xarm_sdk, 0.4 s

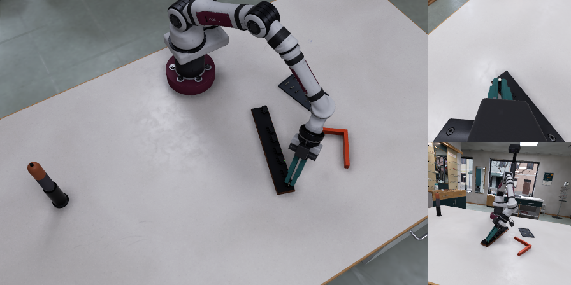R 526 48 45, 27 -47 -84, -87 -49 0, 6. Camera 888 -409 1184, -44 25 -86, 50 86 -1
arm.set_servo_cartesian([525.5, 48.4, 44.6, -179.7, -32.6, -60.7])
arm.set_gripper_position(66)

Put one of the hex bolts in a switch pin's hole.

arm.set_servo_cartesian([525.5, 48.5, 43.2, -179.7, -32.6, -60.7])
arm.set_gripper_position(62)
